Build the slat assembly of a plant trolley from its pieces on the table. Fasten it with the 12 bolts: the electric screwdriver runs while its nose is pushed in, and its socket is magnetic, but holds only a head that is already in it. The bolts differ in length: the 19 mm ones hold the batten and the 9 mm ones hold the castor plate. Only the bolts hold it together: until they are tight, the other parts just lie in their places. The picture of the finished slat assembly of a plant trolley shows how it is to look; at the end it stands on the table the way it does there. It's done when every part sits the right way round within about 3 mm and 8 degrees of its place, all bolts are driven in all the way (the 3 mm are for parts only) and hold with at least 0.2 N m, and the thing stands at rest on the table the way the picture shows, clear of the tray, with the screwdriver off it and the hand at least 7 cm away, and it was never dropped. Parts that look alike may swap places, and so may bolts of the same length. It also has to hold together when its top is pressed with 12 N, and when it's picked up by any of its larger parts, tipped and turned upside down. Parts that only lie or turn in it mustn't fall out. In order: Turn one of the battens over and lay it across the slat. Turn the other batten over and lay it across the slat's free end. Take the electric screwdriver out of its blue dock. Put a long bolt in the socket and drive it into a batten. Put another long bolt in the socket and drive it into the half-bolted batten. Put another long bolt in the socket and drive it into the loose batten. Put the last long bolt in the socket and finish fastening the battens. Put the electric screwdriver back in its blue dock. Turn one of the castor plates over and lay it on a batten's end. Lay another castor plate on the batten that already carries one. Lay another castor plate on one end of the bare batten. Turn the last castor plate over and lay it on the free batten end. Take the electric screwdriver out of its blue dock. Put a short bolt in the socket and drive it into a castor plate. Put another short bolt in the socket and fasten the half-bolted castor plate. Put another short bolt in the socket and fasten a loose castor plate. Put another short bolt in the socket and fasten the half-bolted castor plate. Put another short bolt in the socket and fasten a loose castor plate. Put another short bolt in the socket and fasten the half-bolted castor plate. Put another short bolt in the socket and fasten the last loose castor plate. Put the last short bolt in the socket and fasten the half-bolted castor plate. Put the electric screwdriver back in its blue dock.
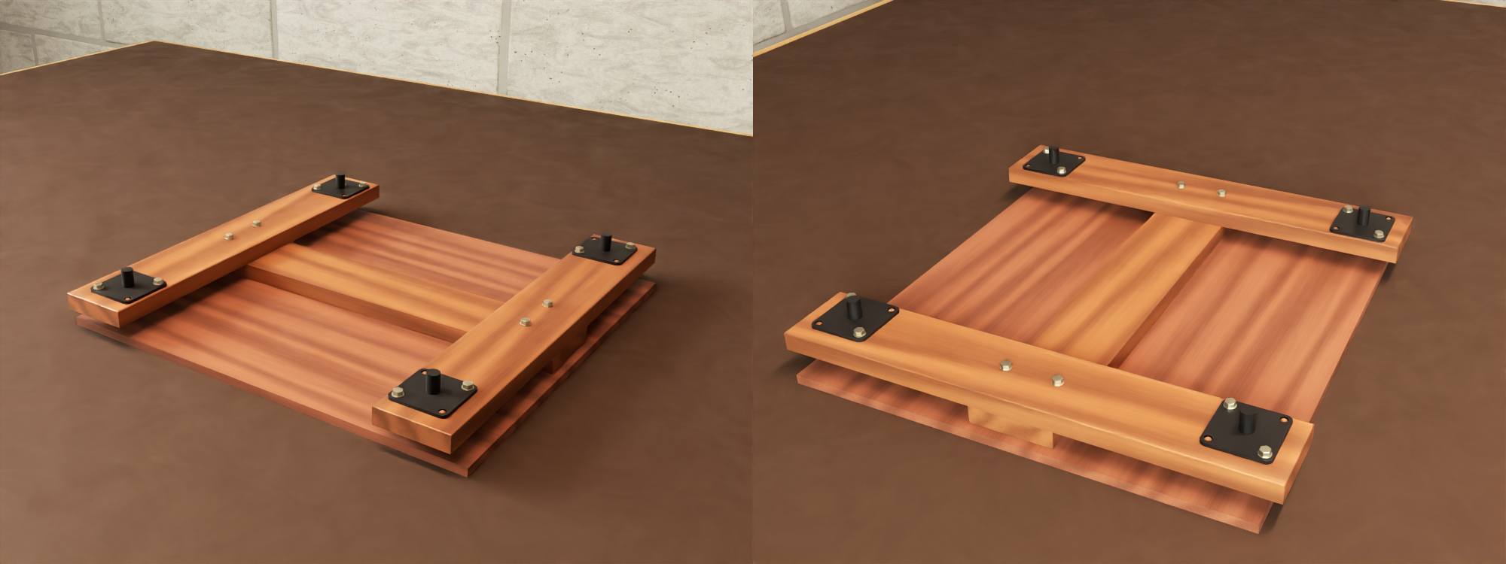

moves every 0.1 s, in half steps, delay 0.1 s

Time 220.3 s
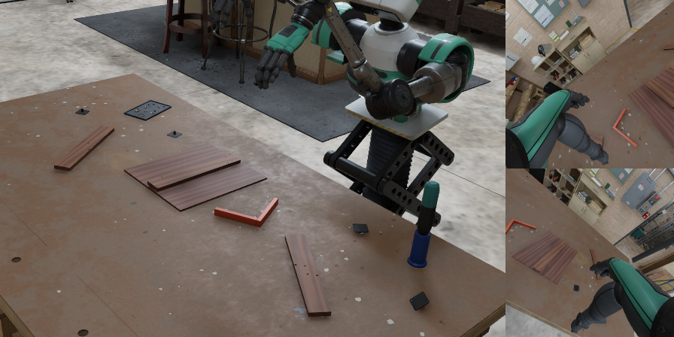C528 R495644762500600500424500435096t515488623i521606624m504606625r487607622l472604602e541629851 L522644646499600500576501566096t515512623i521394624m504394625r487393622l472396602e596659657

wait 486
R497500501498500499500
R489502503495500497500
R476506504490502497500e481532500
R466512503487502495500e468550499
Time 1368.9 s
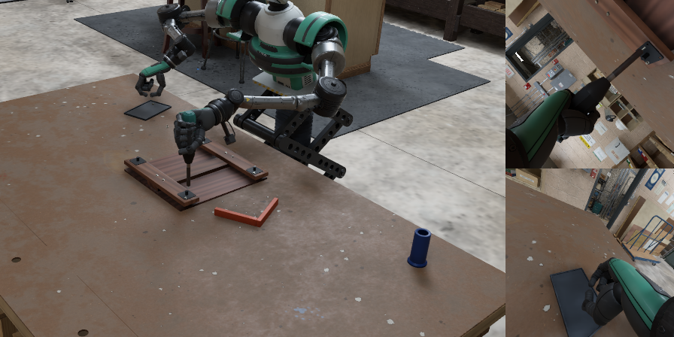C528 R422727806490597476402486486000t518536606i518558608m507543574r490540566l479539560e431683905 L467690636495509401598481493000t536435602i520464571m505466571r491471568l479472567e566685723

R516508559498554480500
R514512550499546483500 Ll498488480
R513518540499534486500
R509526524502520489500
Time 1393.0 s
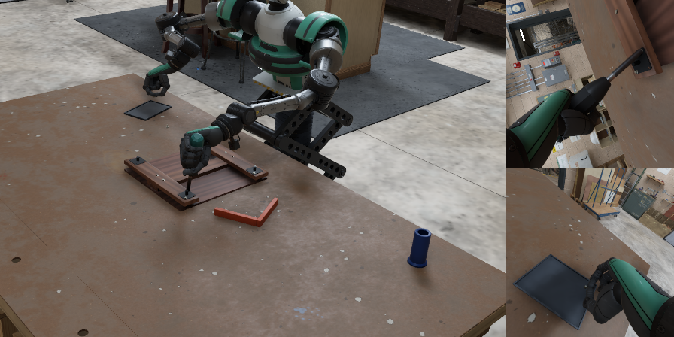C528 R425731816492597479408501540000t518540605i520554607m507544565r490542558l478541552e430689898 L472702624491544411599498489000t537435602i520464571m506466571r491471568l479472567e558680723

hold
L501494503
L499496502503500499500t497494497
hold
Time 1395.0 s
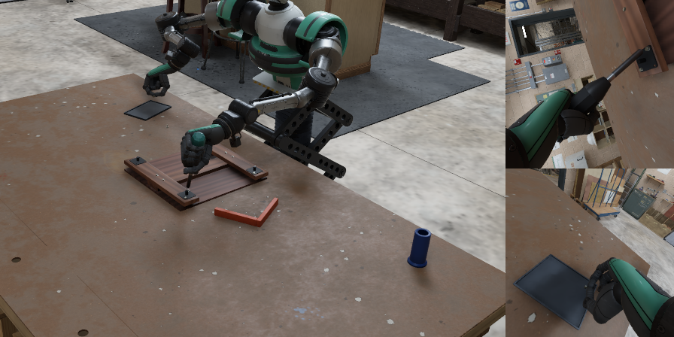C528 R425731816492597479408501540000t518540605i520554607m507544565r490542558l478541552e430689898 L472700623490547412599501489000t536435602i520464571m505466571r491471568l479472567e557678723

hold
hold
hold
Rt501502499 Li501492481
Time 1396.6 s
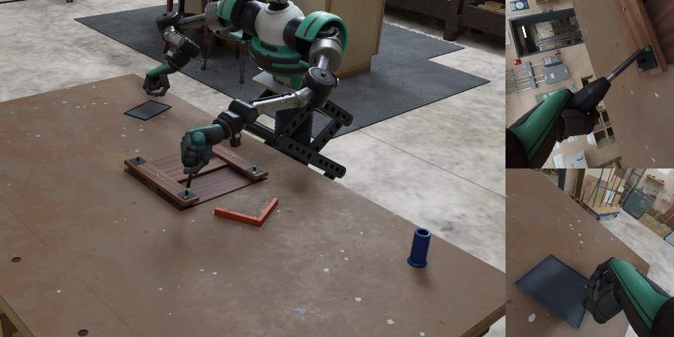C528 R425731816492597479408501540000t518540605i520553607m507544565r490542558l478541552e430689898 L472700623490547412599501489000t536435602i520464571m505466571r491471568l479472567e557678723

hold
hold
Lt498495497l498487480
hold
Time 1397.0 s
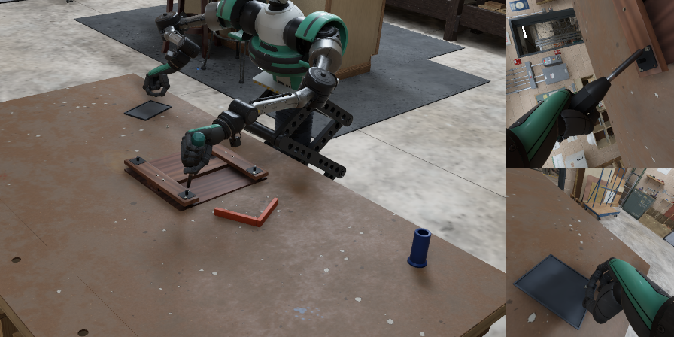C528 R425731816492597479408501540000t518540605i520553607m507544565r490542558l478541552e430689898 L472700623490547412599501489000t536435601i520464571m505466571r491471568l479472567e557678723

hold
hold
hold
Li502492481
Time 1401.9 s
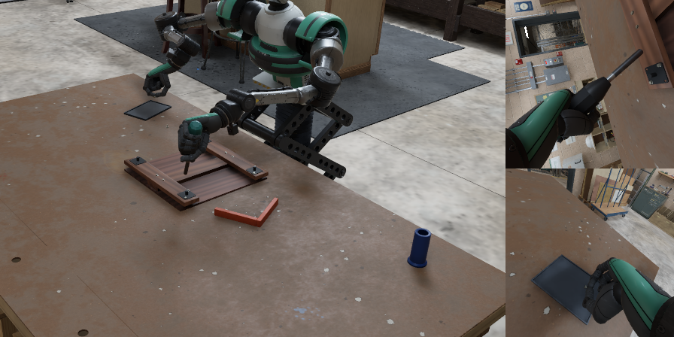C528 R427729811495596474406505534000t518540605i520553607m507544565r490542558l478541552e430689896 L470695629489550414599502488000t537435602i520464571m506466571r491471568l479472567e561678722

R510484457484484495500 L470502596521504503500
R510486457485482493500 L473502596521504503500
R510486457487482495500 L474504594519504504500e517502499
R511488458486484496500 L471506595519504504500
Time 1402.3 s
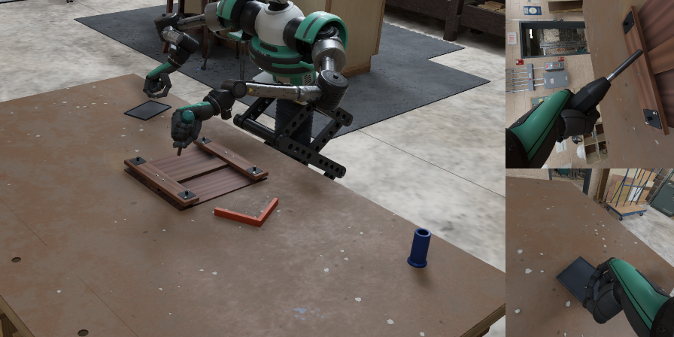C528 R429726800504593463403512520000t518540605i520553607m507544565r490542558l478541552e429689895 L462697651484561422599507485000t537435602i520464571m506466571r491471568l479472567e567680722

R511488458484484495500 L471506595521504503500
R510490457484482495500e499496495 L470504596521504503500
R507490457485482493500 L471506599519504504500
R507490457487484495500 L469508598519504504500i502492481
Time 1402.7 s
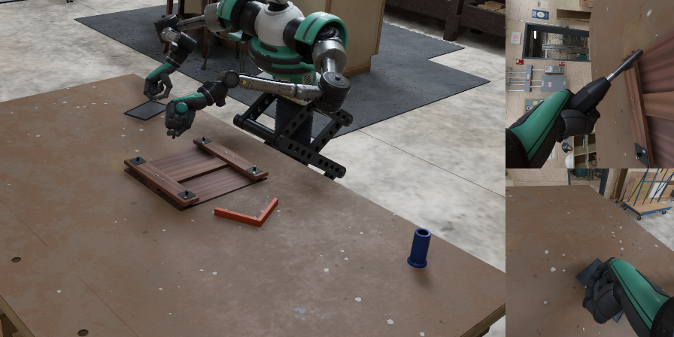C528 R432724790512588455402517507000t518540605i520553607m507544565r490542558l478541552e429690892 L456699671480570431598512484000t537435602i520464571m506466571r491471568l479472567e568681722

R509488458487484495500 L469508594520506502500t497495498l498488481
R510484457484484495500 L470506592521506503500
R510484457484484495500 L469506594520504505500
R510486457484484495500 L472504593519504504500e481508505
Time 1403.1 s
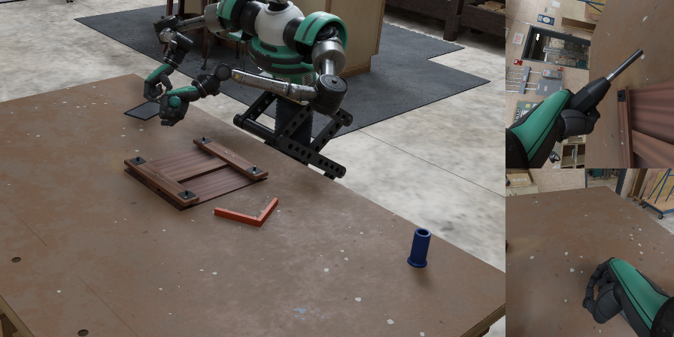C528 R434722781522583449403521493000t518540605i520553607m507544565r490542558l478541552e429690890 L449701691475577441597518482000t536435602i520464571m506466571r491471568l479472567e566684723

R511488458485482493500 L471504587517504503500
R510488457487484495500 L473502580517504503500
R509488458486484496500 L480504565515504502500
R509488458486484496500 L487500546511502502500t497494496
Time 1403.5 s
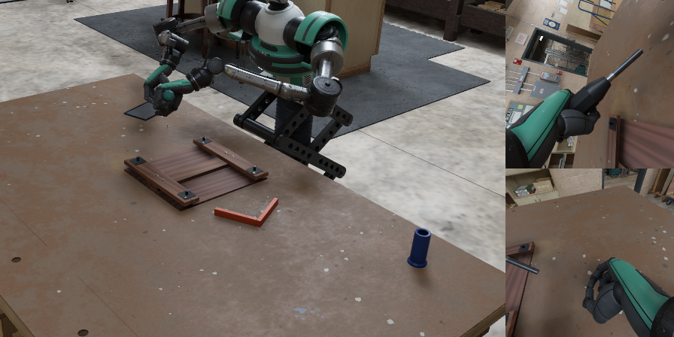C528 R436719771532577444405524479000t518540605i520553607m507544565r490542558l478541552e429692887 L442703710471583452596523482000t536435603i520464571m506466571r491471568l479472567e561686724

R508488463489488496500 L495498525
R508484463492492498500
R509480466
R510480468 Lt498495497
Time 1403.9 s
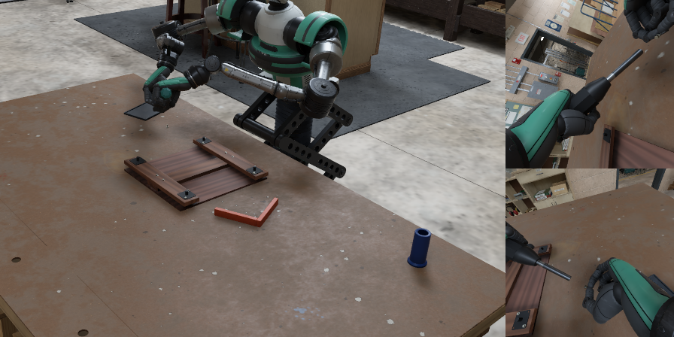C528 R438716763539571442408525468000t518540605i520553607m507544565r490542558l478541552e429693882 L440704716470584455595524482000t536435602i520464571m506466571r491471568l479472567e559687725

R507488481
L501496503l499487480
R499496502
Re496492502
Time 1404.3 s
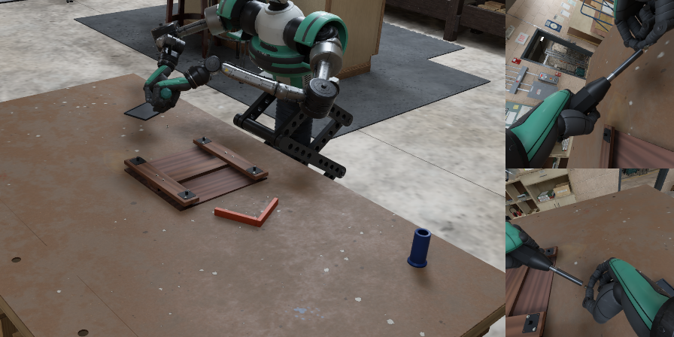C528 R439714758539571441408524468000t518540605i520553607m507544565r490542558l478541552e429694877 L440704716470584455595524482000t537435602i520464571m506466571r491471568l479472567e559687725

hold
hold
R502498501
hold
hold
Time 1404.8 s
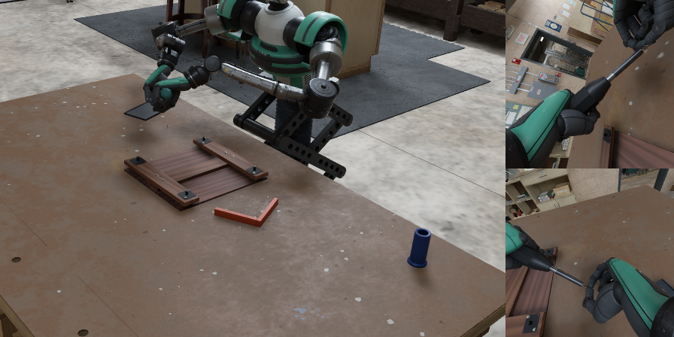C528 R439713758539571441408524468000t518540605i520553607m507544565r490542558l478541552e428693877 L440704716470584455595524482000t537435602i520464571m506466571r491471568l479472567e559687724

Ll498487480
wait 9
Li501491481
hold
hold
Lt497495497m499490484
hold
hold
hold
Ll498488481
hold
hold
hold
hold
hold
Lm500489485
hold
Li502492481
R499500502500498496500
R496500502502494489500
R495502501503490483500
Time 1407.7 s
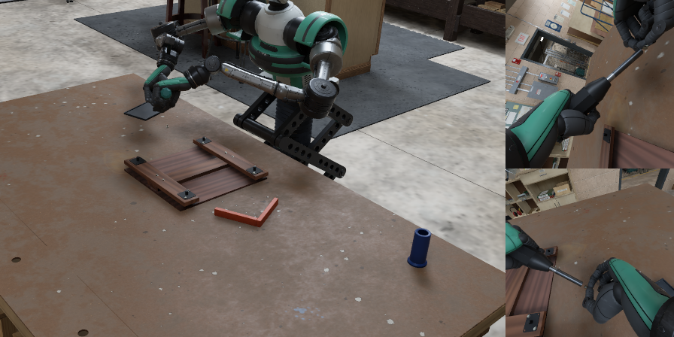C528 R439713758540571442409525468000t518540605i520553607m507544565r490542558l478541552e428693877 L440704716470584455595524482000t536435602i520464571m505466571r491471568l479472567e559687724

R495500501502488480500 Ll499487480
R497500501502488480500
R499498502502488480500
R500498500504488481500 Lt498496498
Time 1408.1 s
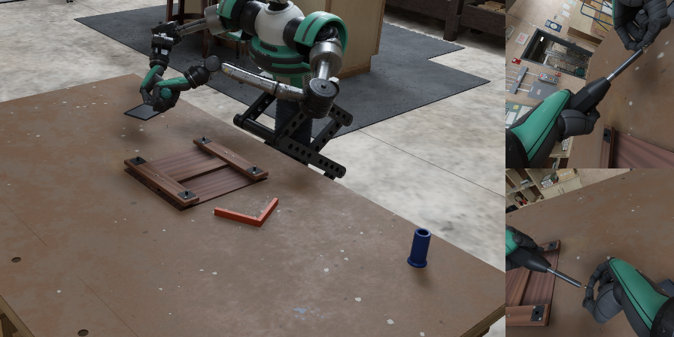C528 R439714759555565448417539461000t518540605i520553607m507544565r490542558l478541552e428692878 L440704716470584455595524482000t536435602i520464571m505466571r491471568l479472567e559687724

R500500500504488481500
R500500500504490481500
R499500502504490481500
R499500502503488479500
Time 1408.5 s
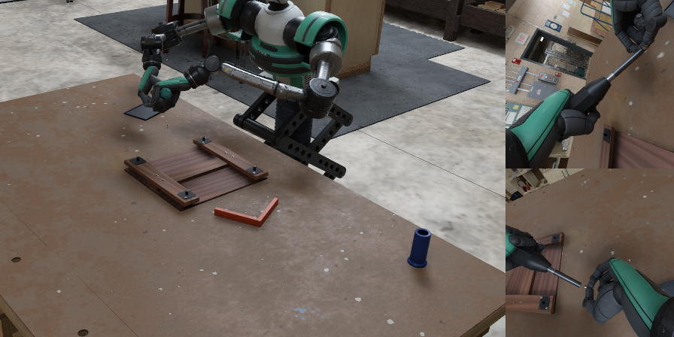C528 R439714759568558454426551456000t518540605i520553607m507544565r490542558l478541552e428693876 L440704716470584455595524482000t536435602i520464571m505466571r491471568l479472567e559687724

R500500500503488479500
R500498500503490483500 Ll498487481
R500498500
hold
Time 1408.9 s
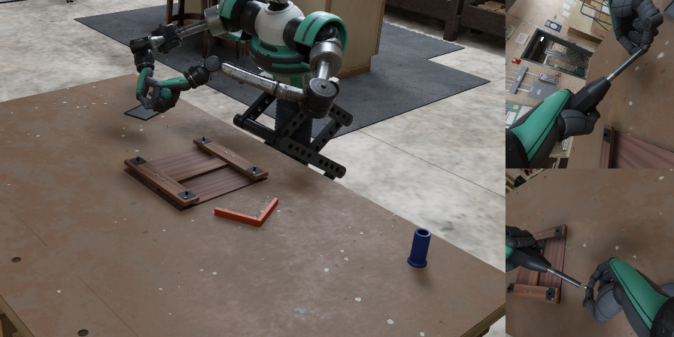C528 R439713759578549461438561452000t518540605i520553607m507544565r490542558l478541552e429694873 L440704716470584455595524482000t536435602i520464571m505466571r491471568l479472567e559687724

hold
hold
Lt498495497m500489485
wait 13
Ll498488480
hold
hold
hold
hold
hold
hold
R503498499
R505496496
R503494495
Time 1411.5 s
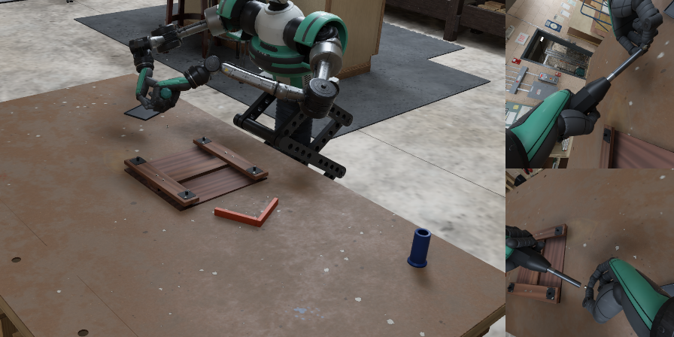C528 R439713759578549461437561452000t518540605i520553607m507544565r490542558l478541552e429694873 L440704716470584455595524482000t537435602i520464571m506466571r491471568l479472567e559687724

R502494497
R501494498
Lt497495498
hold
